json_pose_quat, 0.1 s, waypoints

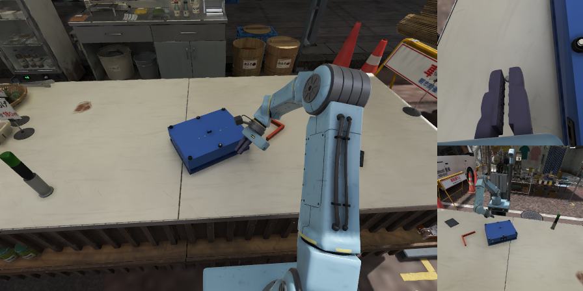R 547 74 119, -39 63 -67, 85 52 -1, 6. Base. Camera 20 180 688, 69 -4 -72, -6 -100 0
{"arm": {"position": [0.547, 0.074, 0.119], "rotation": [0.356, -0.447, -0.797, -0.194], "gripper": 0.006}, "base": [0.000, 0.000, 0.000]}

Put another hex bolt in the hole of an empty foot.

{"arm": {"position": [0.542, 0.127, 0.126], "rotation": [0.413, -0.388, -0.800, -0.196], "gripper": 0.000}, "base": [0.000, -0.001, 0.000]}
